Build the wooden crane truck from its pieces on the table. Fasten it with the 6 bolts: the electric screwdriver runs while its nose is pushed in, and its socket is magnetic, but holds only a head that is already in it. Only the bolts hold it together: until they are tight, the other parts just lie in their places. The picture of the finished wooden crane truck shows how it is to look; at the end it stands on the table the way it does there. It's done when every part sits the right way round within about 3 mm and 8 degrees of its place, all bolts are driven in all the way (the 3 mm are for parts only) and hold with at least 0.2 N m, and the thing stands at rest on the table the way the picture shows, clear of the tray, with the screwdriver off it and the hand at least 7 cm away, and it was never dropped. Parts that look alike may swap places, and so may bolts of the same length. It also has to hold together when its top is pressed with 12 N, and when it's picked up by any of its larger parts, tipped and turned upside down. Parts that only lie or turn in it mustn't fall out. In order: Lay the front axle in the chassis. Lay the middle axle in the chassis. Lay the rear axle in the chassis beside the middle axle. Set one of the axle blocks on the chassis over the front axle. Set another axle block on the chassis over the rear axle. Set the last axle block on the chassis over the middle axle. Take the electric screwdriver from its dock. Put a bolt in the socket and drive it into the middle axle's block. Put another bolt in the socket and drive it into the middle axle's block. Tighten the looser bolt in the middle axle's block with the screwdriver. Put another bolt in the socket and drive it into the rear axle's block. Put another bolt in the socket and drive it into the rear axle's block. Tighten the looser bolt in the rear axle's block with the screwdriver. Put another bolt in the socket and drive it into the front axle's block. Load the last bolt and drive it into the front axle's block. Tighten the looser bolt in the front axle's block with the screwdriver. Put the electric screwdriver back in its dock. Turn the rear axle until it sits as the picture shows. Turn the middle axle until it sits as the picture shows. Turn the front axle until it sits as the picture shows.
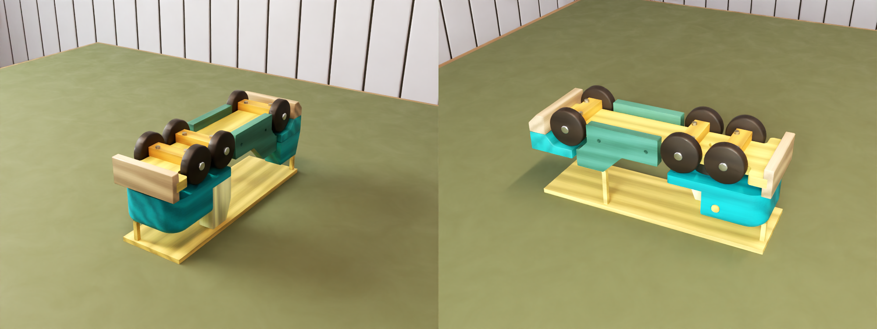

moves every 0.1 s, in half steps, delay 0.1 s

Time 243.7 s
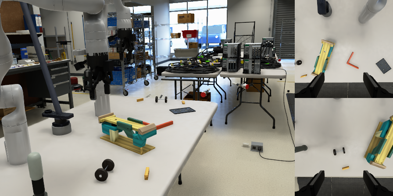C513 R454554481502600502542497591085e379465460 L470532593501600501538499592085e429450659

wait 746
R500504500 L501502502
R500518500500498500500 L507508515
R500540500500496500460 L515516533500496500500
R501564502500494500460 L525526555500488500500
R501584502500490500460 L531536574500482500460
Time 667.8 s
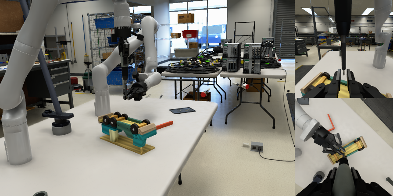C513 R472531554498600497528498404035e403460518 L472571555459513410409498541014e504488652

L520498540
L527498554503500503500
L534502562509498508500e483480525
L536506562519498513500
L536508557527496518496
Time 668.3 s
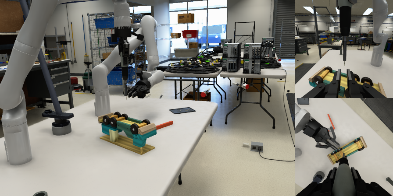C513 R472531554498600497528498404035e403460518 L478571568460515410408492539014e500483660

R493502504 L538512555532494521500e458460495
R485508511 L535512554535492522500
R475512519499498498500 L536512549535490522500
R463514529 L536514551535488522500
R452518539 L536516551535488522500
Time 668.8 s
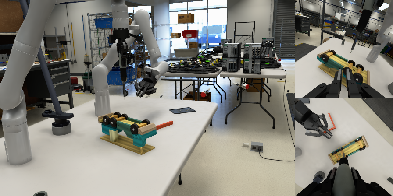C513 R468534557498600497528498404035e399458518 L488575582462534414410465526010e490474660

R447526543 L536516551535486522500e471478484
R446536541 L539516552537484521500
R453542537 L539516554536482519500
R468546525 L540518556538480519500
R483546512 L539518554538478519500
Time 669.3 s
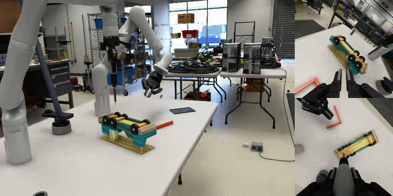C513 R455543568499600497529497404035e392456520 L499579596465554423418443497010e484469657

R495542504 L541518554538476519500
R499532503 L543518557538474519500
R500520500 L543520559537472517500
R499508498 L545522563539468516500
L545522563539466514500
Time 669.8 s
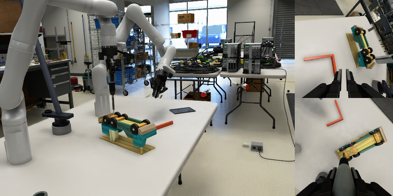C513 R454552569498600497528497404035e393456520 L510585612471573438434438458010e481467653

L545522565538464512500
L545524565538464512500
L545524565537462511500e500506464
L545524563539460508500
L545524565538460506500
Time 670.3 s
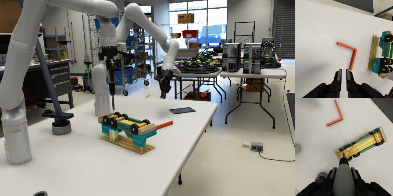C513 R454552568498600497528498404035e393456520 L521591628479587455459450423010e480468648

L545526565535458503500
L545528565534456501500
L545528563534456499500
L545528563533456497500
L547530564530456494500
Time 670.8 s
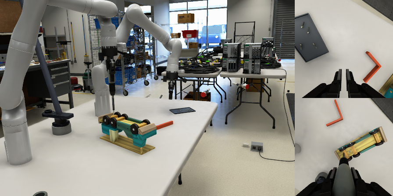C513 R454552568498600497528498404035e393456520 L535599648490598481501481402010e484472637

L547536564529458492500e524536454
L541542558523466492500
L532544546515480495500
L521544531508490497500
L508540512
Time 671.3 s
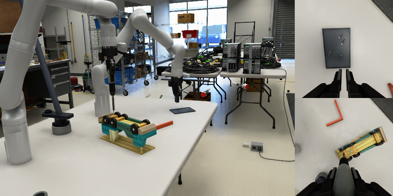C513 R454552568498600497528498404035e393456520 L545609664498600499529499404010e492482631

L501528502
hold
hold
hold
hold
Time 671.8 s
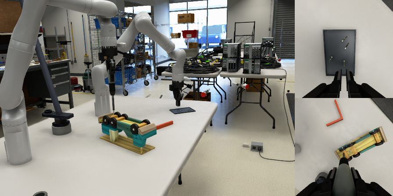C513 R454552568498600497528498404035e393456520 L546613664499600499530499405010e494483631

hold
hold
hold
hold
hold
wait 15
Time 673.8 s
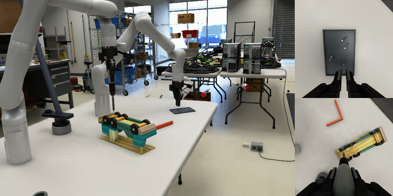C513 R454552568498600497528498404035e393456520 L546613664499600499530499405010e494483631

hold
hold
hold
hold
hold
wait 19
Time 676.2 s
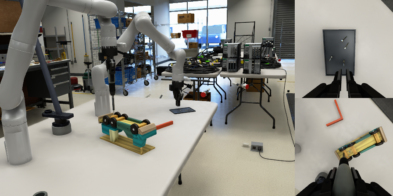C513 R454552568498600497528498404035e393456520 L546613664499600499530499405010e494483631

hold
hold
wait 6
R500502500
R500506500
R497508499
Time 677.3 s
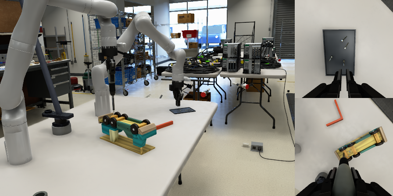C513 R454553568498600497528498404035e393456520 L546613664499600499530499405010e494483631

R497508499
R500508500
R500506500
hold
R500500500
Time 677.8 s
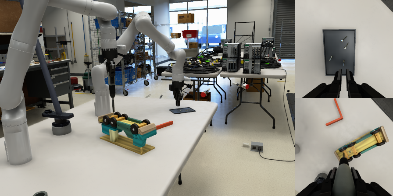C513 R454555568498600497528498404035e394457520 L546613664499600499530499405010e494483631

hold
hold
hold
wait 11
R500502500
R502504499
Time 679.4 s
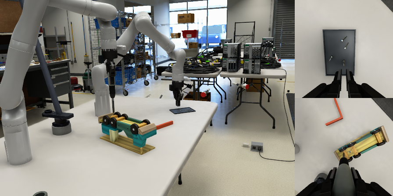C513 R454555568498600497528498404035e394457520 L546613664499600499530499405010e494483631

hold
hold
hold
hold
hold
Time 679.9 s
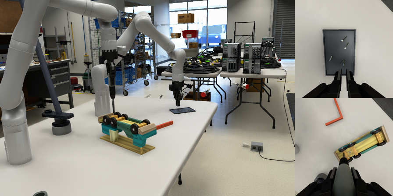C513 R454556568498600497528498404035e394457520 L546613664499600499530499405010e494483631

hold
hold
hold
hold
hold
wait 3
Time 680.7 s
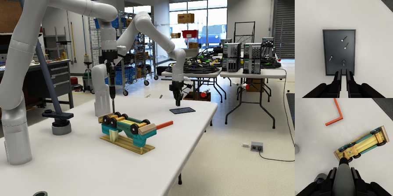C513 R454556568498600497528498404035e394457520 L546613664499600499530499405010e494483631

R500500500
R500502500
R499504498
hold
R500502500
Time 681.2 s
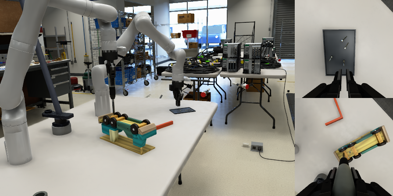C513 R454557568498600497528498404035e394457520 L546613664499600499530499405010e494483631

hold
R500502500
R500502500
hold
hold
hold
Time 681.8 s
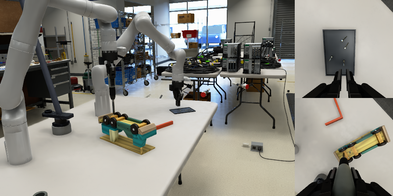C513 R454557568498600497528498404035e394457520 L546613664499600499530499405010e494483631

hold
hold
hold
hold
hold
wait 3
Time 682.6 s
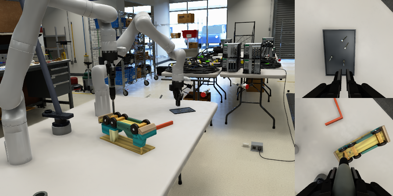C513 R454557568498600497528498404035e394457520 L546613664499600499530499405010e494483631

hold
hold
hold
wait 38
R501502502
R499502504
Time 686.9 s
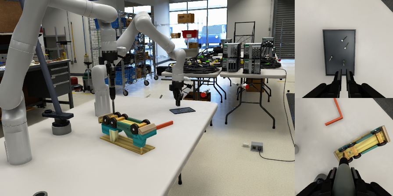C513 R454557568498600497528498404035e394457520 L546613664499600499530499405010e494483631

R500502506
hold
R501500502
hold
hold
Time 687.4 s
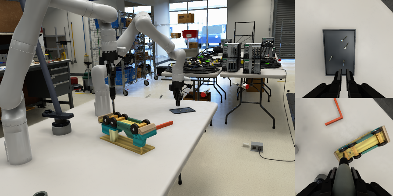C513 R454558569498600496528497404035e395457521 L546613664499600499530499405010e494483631

hold
hold
hold
hold
hold
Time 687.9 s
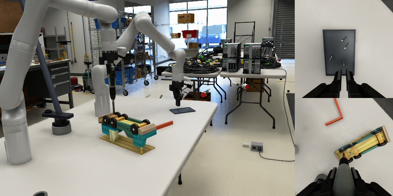C513 R454558569498600496528497404035e395457521 L546613664499600499530499405010e494483631

hold
hold
hold
hold
hold
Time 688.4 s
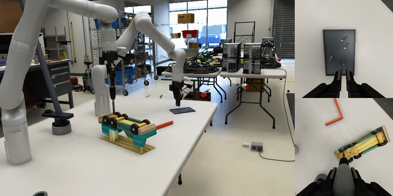C513 R454558569498600496528497404035e395457521 L546613664499600499530499405010e494483631

hold
hold
hold
hold
hold
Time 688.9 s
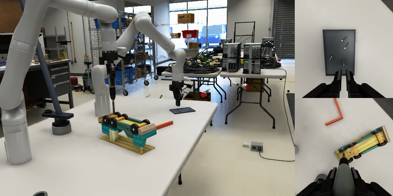C513 R454558569498600496528497404035e395457521 L546613664499600499530499405010e494483631

hold
hold
hold
hold
hold
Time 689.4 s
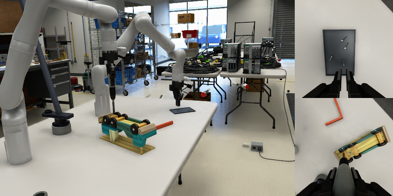C513 R454558569498600496528497404035e395457521 L546613664499600499530499405010e494483631

hold
hold
hold
hold
hold
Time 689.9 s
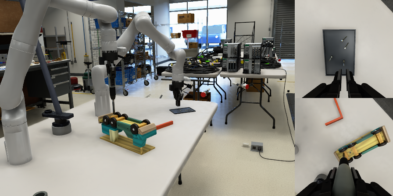C513 R454558569498600496528497404035e395457521 L546613664499600499530499405010e494483631

hold
hold
hold
hold
hold
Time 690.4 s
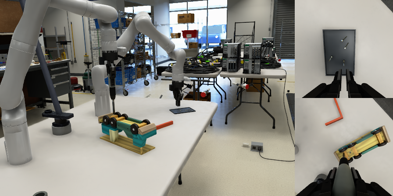C513 R454558569498600496528497404035e395457521 L546613664499600499530499405010e494483631

hold
hold
hold
hold
hold
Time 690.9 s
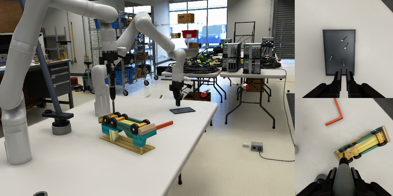C513 R454558569498600496528497404035e395457521 L546613664499600499530499405010e494483631

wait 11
R499500498
hold
R499500498
hold
hold
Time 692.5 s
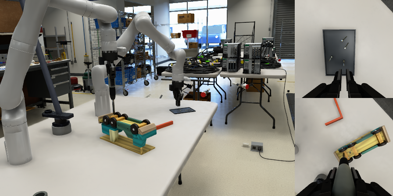C513 R454558569499600497528497404035e394457521 L546613664499600499530499405010e494483631

hold
hold
hold
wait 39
R498502501
R498506501
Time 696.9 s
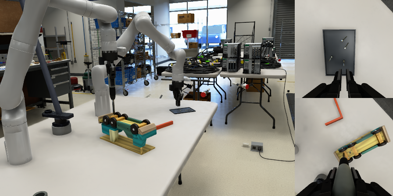C513 R454558569498600497528497404035e394457521 L546613664499600499530499405010e494483631

R500508500
R500510500
hold
hold
R500510500
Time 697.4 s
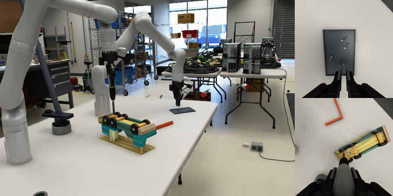C513 R454558569499600497528497404035e394457521 L546613664499600499530499405010e494483631

hold
hold
R497510499
hold
hold
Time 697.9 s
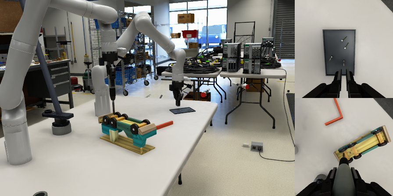C513 R454559569499600497528497404035e394457521 L546613664499600499530499405010e494483631

R500510500
R500512500
hold
hold
hold
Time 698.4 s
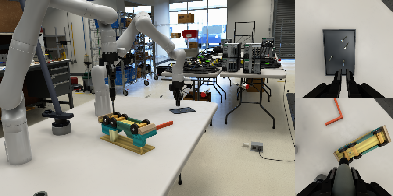C513 R454559569499600497528497404035e395457521 L546613664499600499530499405010e494483631

hold
R499512498
hold
hold
R498510501
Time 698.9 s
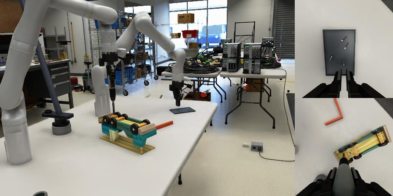C513 R454559569498600497528497404035e395457521 L546613664499600499530499405010e494483631

hold
hold
hold
R499512498
hold
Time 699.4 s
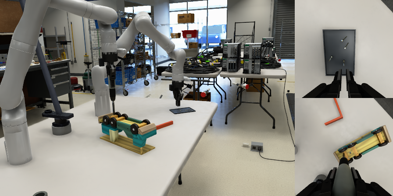C513 R454559569499600497528497404035e395457521 L546613664499600499530499405010e494483631

hold
hold
hold
hold
hold
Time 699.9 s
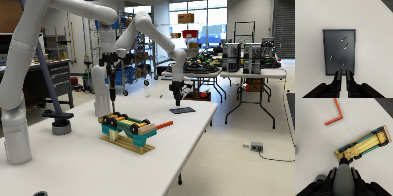C513 R454559569499600497528497404035e395457521 L546613664499600499530499405010e494483631

R500512500
hold
hold
hold
hold
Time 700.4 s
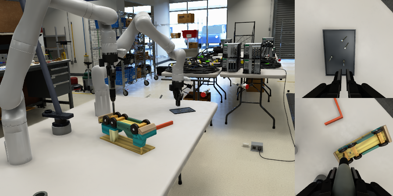C513 R454560569498600497528497404035e395457521 L546613664499600499530499405010e494483631

hold
hold
hold
R498512501
hold
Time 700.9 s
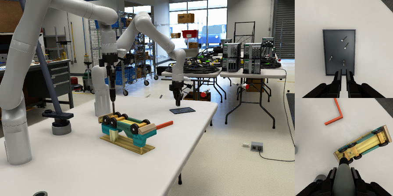C513 R454560569498600497528497404035e395457521 L546613664499600499530499405010e494483631

hold
hold
R499510498
hold
hold
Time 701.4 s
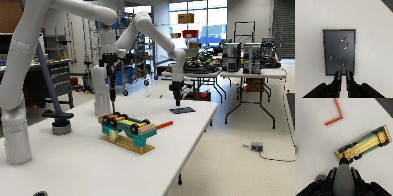C513 R454560569499600497528497404035e395457521 L546613664499600499530499405010e494483631

R500510500
hold
hold
hold
hold
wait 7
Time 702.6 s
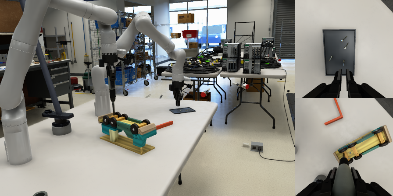C513 R454560569499600497528497404035e395457521 L546613664499600499530499405010e494483631

hold
hold
hold
hold
hold
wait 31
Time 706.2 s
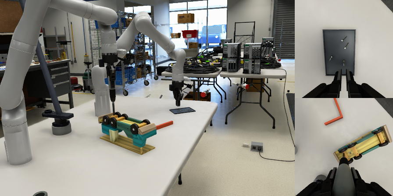C513 R454560569499600497528497404035e395457521 L546613664499600499530499405010e494483631

hold
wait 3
R500506500
R500500500
R500496500
R498494501
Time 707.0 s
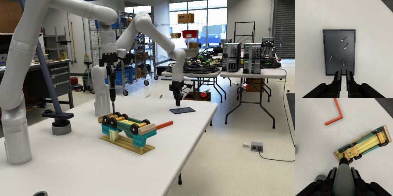C513 R454559569498600497528497404035e395457521 L546613664499600499530499405010e494483631

R498490501
R498484501
R500478500
R501478502
R502488499
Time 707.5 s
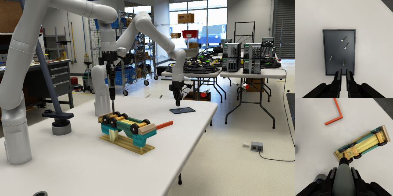C513 R454556569499600497529497404035e394457520 L546613664499600499530499405010e494483631

hold
hold
hold
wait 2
R498496494
R493496485
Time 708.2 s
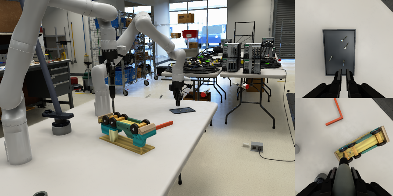C513 R454556569498600497528498404035e394457520 L546613664499600499530499405010e494483631

R489494474
R485494469
R485494469
R489496474
R492496484
